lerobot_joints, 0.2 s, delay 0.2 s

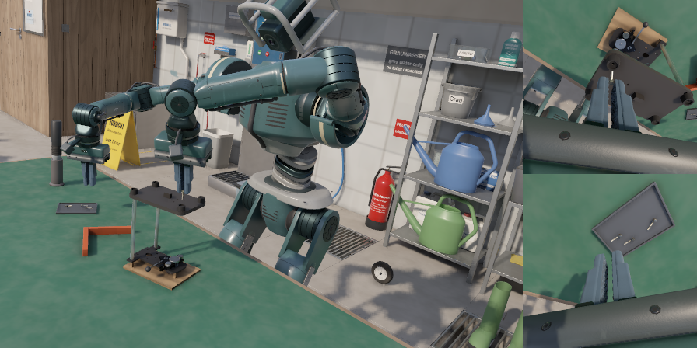R joints 53 62 -61 96 -108 93 -7, 436 -372 861, -9 -6 -99, 60 -80 0, 8. L joints 116 25 -124 87 -48 74 77, 466 107 1009, -21 -13 -97, 51 -86 0, 6. Torso joints 403. Base. Camera 1056 824 1348, -73 -62 -30, -67 73 13
{"right_j1.pos": 53.1, "right_j2.pos": 61.6, "right_j3.pos": -61.3, "right_j4.pos": 95.7, "right_j5.pos": -107.5, "right_j6.pos": 93.3, "right_j7.pos": -6.5, "right_grip.pos": 7, "left_j1.pos": 116.4, "left_j2.pos": 24.7, "left_j3.pos": -123.6, "left_j4.pos": 86.6, "left_j5.pos": -48.4, "left_j6.pos": 74.3, "left_j7.pos": 76.7, "left_grip.pos": 5, "t1.pos": 403.5, "forward.pos": 0.0, "left.pos": 0.0, "turn_left.pos": 0.0}

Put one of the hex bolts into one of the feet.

{"right_j1.pos": 51.5, "right_j2.pos": 58.2, "right_j3.pos": -60.2, "right_j4.pos": 79.0, "right_j5.pos": -107.5, "right_j6.pos": 90.0, "right_j7.pos": 4.0, "right_grip.pos": 8, "left_j1.pos": 115.6, "left_j2.pos": 24.6, "left_j3.pos": -123.9, "left_j4.pos": 86.9, "left_j5.pos": -49.1, "left_j6.pos": 73.3, "left_j7.pos": 76.7, "left_grip.pos": 0, "t1.pos": 403.5, "forward.pos": -0.1, "left.pos": 0.2, "turn_left.pos": 0.0}
